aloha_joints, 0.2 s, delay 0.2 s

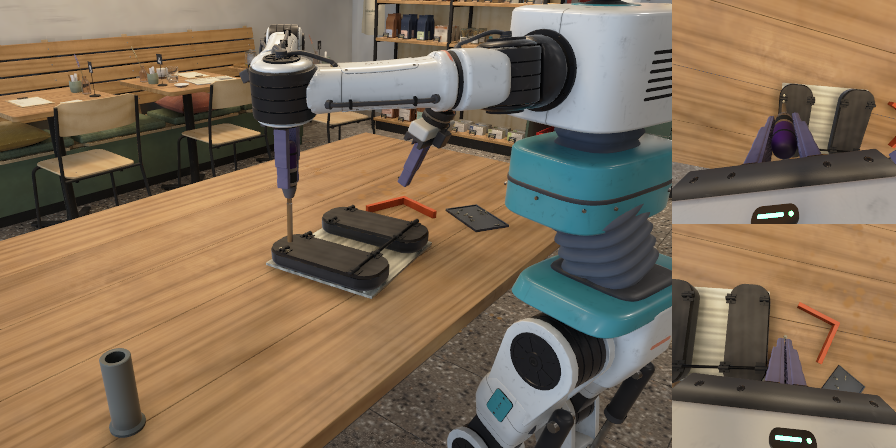R joints 92 10 -106 101 64 -68 -100, 476 44 130, 38 13 -91, 32 -95 0, 2. L joints 82 69 -77 103 88 -96 -110, 440 381 205, 1 0 -100, 60 -80 0, 32. Torso joints 380. Base. Camera -483 880 565, 76 -51 -40, -55 -83 0
[1.436, 1.212, -1.344, 1.793, 1.536, -1.674, -1.918, 0.25, 1.599, 0.181, -1.849, 1.758, 1.122, -1.194, -1.751, 0.01, 0.380, 0.000, 0.000, 0.000]

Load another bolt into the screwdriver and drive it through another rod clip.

[1.437, 1.211, -1.343, 1.794, 1.537, -1.676, -1.917, 0.00, 1.532, 0.119, -1.919, 1.791, 0.729, -1.044, -1.683, 0.00, 0.380, 0.000, 0.000, 0.000]
